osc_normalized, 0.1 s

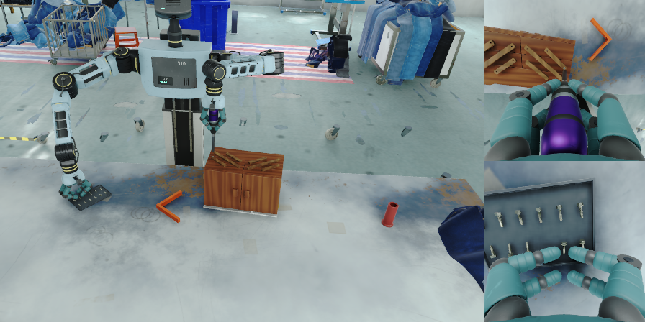R 507 -369 755, 8 7 -99, 68 -74 0, 9, tips 19 -12 109, 19 13 110, -19 12 109, -19 -12 109. L 459 200 1108, 0 -1 -100, -1 -100 1, 10, tips 18 13 130, 19 -13 130, -19 -7 130, -19 7 130. Base. Camera 1777 289 1832, -83 2 -56, -1 100 5

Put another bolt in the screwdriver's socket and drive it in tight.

[-0.001, 0.000, -0.007, 0.000, 0.000, 0.000, 1.00, 0.000, 0.015, 0.000, 0.000, -0.016, 0.000, 0.000, -0.015, 0.003, 0.000, 0.015, -0.001, -0.003, 0.001, 0.001, 0.000, 0.000, 0.000, 1.00, 0.000, 0.000, 0.000, 0.000, 0.000, 0.000, 0.000, 0.000, 0.000, 0.000, 0.000, 0.000, 0.000, 0.000, 0.000]
